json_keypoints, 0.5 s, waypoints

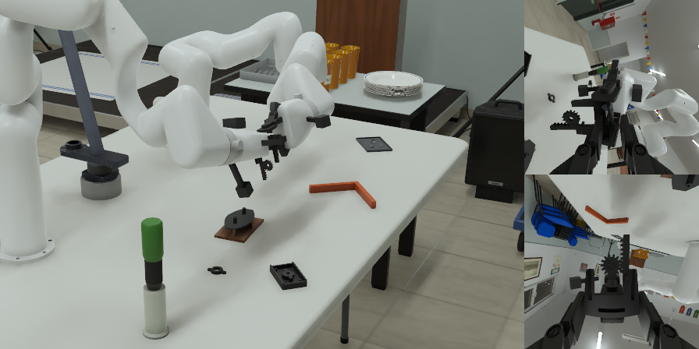R 466 -25 227, 6 97 -24, -97 0 -25, 65. L 464 17 232, 0 -100 0, -26 0 97, 24. Camera 1199 -1410 786, -43 82 -37, 88 47 2
{"right": {"points": [458.3, -141.1, 255.4, 507.0, -25.0, 237.4, 425.1, -24.8, 216.0]}, "left": {"points": [463.9, 136.9, 232.2, 458.2, 16.9, 253.4, 469.5, 16.9, 210.9]}}

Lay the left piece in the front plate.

{"right": {"points": [439.1, -120.8, 265.6, 483.4, -21.6, 202.4, 409.8, -27.1, 187.1]}, "left": {"points": [465.9, 212.4, 250.2, 454.2, 87.2, 274.4, 477.5, 100.5, 189.1]}}
